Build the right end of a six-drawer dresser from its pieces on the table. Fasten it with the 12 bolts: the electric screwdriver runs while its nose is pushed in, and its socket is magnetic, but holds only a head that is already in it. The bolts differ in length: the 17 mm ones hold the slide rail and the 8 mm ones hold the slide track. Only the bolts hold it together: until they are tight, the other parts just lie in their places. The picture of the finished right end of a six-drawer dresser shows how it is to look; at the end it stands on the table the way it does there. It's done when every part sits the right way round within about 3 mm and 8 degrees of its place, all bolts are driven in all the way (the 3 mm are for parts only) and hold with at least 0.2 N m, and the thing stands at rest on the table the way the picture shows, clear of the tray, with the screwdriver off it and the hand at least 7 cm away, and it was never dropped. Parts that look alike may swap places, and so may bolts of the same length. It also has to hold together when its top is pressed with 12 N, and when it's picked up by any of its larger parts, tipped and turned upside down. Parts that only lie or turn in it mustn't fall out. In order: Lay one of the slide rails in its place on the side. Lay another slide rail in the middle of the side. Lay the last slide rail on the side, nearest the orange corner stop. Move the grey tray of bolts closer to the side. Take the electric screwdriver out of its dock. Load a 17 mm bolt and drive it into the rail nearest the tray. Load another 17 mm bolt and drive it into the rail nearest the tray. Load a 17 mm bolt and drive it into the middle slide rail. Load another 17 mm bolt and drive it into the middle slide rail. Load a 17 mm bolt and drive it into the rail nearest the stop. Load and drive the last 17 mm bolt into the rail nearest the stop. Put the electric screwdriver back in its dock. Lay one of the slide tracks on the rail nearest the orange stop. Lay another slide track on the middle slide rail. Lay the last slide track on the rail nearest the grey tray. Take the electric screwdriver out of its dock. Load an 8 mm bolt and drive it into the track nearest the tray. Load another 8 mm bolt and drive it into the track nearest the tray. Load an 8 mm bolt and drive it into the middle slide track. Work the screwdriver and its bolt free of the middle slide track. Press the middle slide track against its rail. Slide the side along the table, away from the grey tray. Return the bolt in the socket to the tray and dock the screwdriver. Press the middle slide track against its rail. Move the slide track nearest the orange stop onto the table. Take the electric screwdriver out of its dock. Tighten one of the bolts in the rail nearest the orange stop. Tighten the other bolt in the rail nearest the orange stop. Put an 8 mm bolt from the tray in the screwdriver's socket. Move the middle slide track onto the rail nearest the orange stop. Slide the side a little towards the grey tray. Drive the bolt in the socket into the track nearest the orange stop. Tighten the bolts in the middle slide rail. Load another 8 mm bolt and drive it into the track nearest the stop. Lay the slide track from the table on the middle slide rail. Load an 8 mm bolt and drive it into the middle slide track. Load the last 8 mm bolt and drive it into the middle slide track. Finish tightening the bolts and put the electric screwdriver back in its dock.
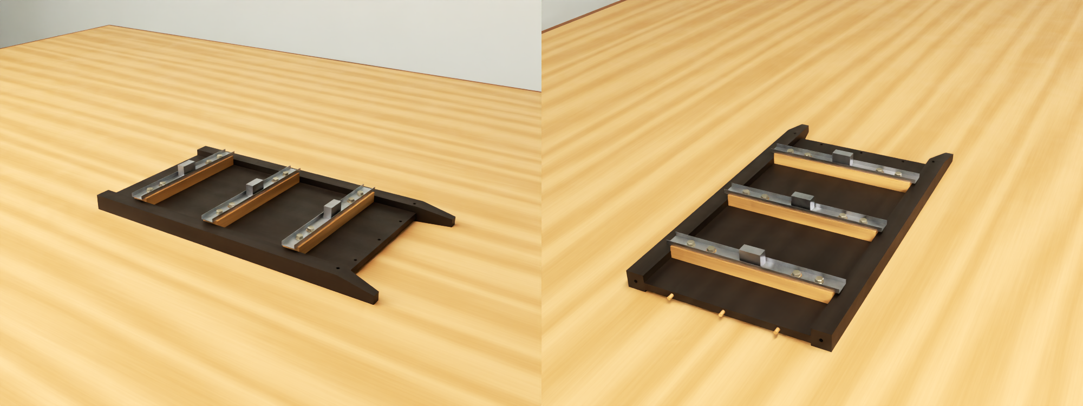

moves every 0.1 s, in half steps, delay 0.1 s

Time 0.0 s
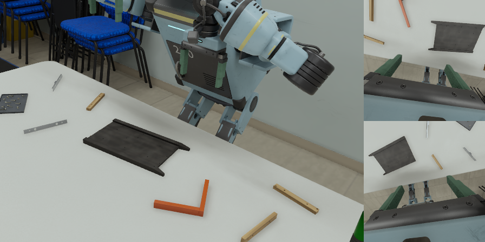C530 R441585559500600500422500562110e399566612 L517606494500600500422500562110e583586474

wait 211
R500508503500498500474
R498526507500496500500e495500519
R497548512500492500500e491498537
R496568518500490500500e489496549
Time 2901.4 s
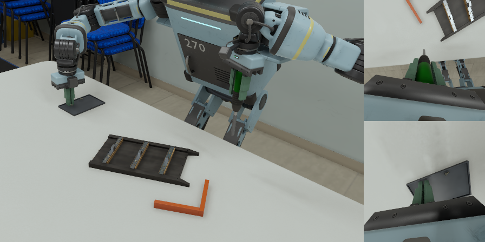C530 R403675571500600500575500566002e407612647 L543613487501600500447500585031e617580480

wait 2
R500498500
R497492500
R499486498
R500482500
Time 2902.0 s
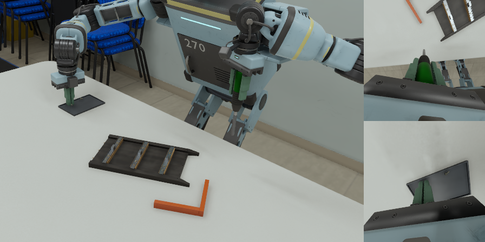C530 R403674571500600500575500566002e407612647 L543613487501600500447500585031e617580480

R501482502
R500484500
R500490500
hold
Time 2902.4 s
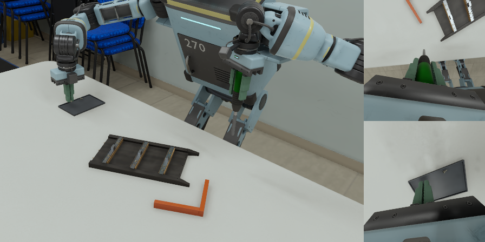C530 R403670571500600500575500566002e407611648 L543613487501600500447500585031e617580480

hold
hold
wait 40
R500492500 L492498506
R500474500 L477498516
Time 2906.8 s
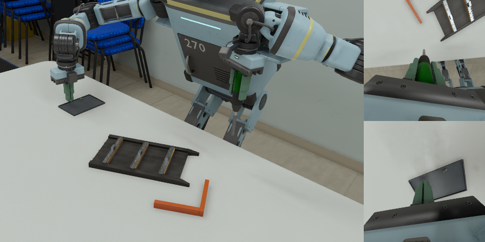C530 R403670571500600500575500566002e407611648 L543613487501600500447500585031e617580480

R515460493494498492500 L456498531
R542454480480496475500 L436500547
R571458468467494457500 L420500557
R592464462456492446500 L411498559e394484481
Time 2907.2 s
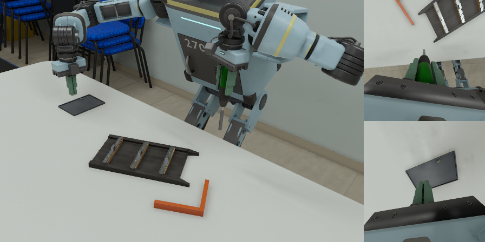C530 R409661568512599491573497568002e406609649 L532614494501600500447501585031e606579476

R604470458450490442500 L410496557
R605472456449492444500 L414492559
R604476458450494445500 L418492561e397480504
R601476460451496447500 L418492561
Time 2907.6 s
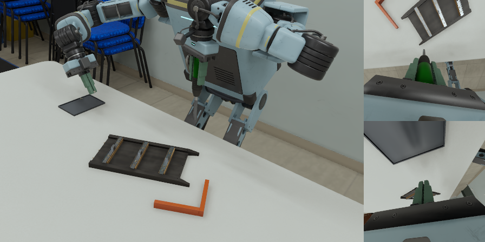C530 R431655559550577461567494574002e409611656 L513613507501600500447501585031e583576473

R599480464453496453500 L419494558
R594486465456496456500 L416492555
R593492463461498459500 L417494557
R592494462465498464500e534572481 L418496561500502503500e410484537
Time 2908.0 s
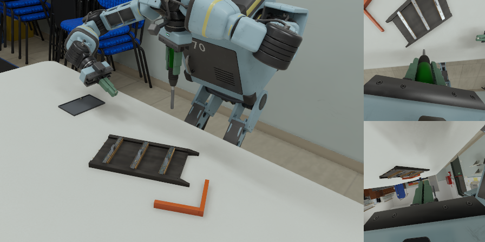C530 R451651551572540443563496578002e413621659 L496612519501600500447501585031e561573477

R588496460471500472500 L421498561
R578504460481500482500 L424500556
R565508463490500490500 L431504548
R548510468 L445510537
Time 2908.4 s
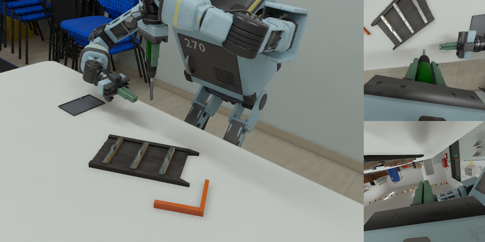C530 R469651542578515439562500579002e421636654 L479612532500600500448501585031e542570486

R530508477 L464512525
R514504489500500500500
L498500501
L502498499
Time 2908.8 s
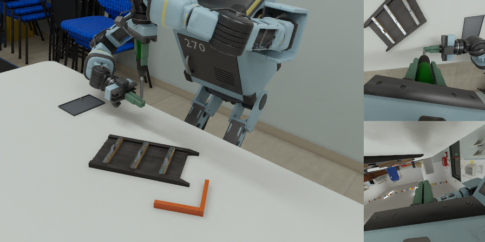C530 R475652538578514439562500578002e423640648 L472614537500600500448500585031e533571491

hold
hold
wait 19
L502502503
L503506508
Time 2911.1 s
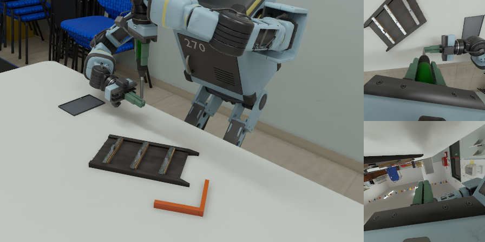C530 R475652538578514439562500578002e423640649 L472614537500600500448500585031e534571491

L503508508
L502504506
L502502503
hold
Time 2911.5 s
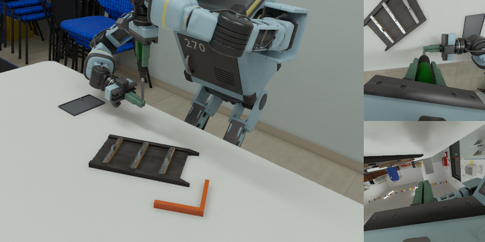C530 R475652538578514439562500578002e423640649 L473615538500600500448500585031e533572491

L500498500
hold
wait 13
L500500500
L500504500
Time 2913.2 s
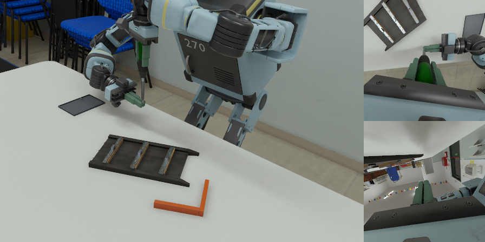C530 R475652538578514439562500578002e423640649 L473615538500600500448500585031e533572491

L500506500
L500508500
L500508500
L500508500
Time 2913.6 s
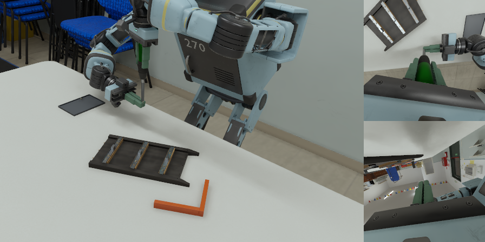C530 R475653538578514439562500578002e423640649 L473617538500600500448500585031e533573491

L500510500
L500510500
L500510500e500498500
L500510500
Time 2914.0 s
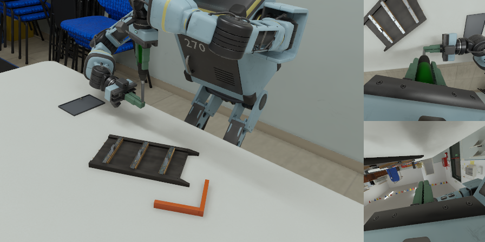C530 R475653538578515439562499578001e423640649 L473618538500600500448500585031e533573491

L498510501
hold
L500504500
L500500500
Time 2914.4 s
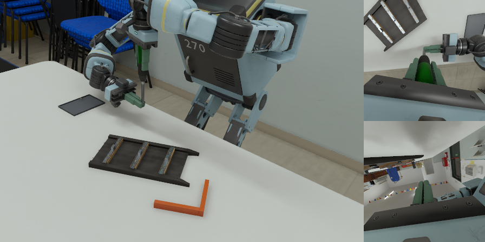C530 R475653538578514438562499578002e423641649 L473619538500600499448501585031e533573491

L498498501
L497496500
L497494500
hold
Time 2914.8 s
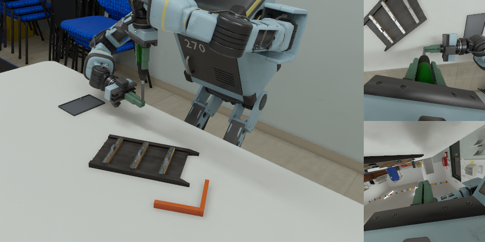C530 R475652538578514438562500578002e423641649 L473617538501600500448501585031e533572491

hold
hold
L498498501
hold
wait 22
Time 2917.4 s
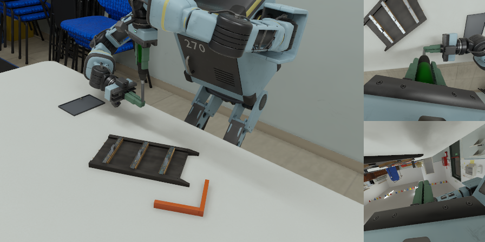C530 R475652538578513438562500578002e423641649 L473617538501600499448501585031e533572491

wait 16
R502500499500500500514
R502500499500500500507
hold
R500500500
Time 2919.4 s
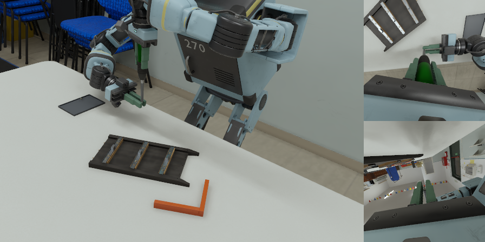C530 R475652538578513439562499578008e423641649 L473617538500600500448500585031e533572491

R492496506
R479490519
R462486532499498508540
R444482546494496522540
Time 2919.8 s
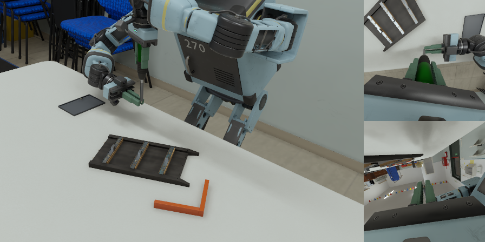C530 R472651541578514439562500578010e422640650 L473617538499600500448499585031e533572491

R436486552490490543540 L501500492
R440492554486484567538 L503504475
R445494550481476580500 L502508450
R447492546484468583500e471424518 L496510427
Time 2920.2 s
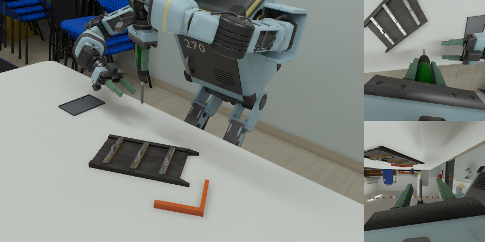C530 R459648552573538443549529582067e416627659 L473618534500600500448500585031e534573490

R449492545488460583500 L494512414
R447496546491454580500 L496514407
R447498549495448575500 L499516404
R445492550500444571500 L500510402
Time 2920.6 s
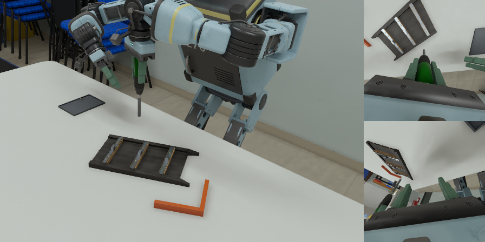C530 R448647562554573458497552585070e411613662 L472621515500600500448500585031e541576485

R445490550504440568500 L498508403
R446488547509436564500 L498510406e520502490
R450488544513438556500 L498510406
R460490536516448543500 L498510406
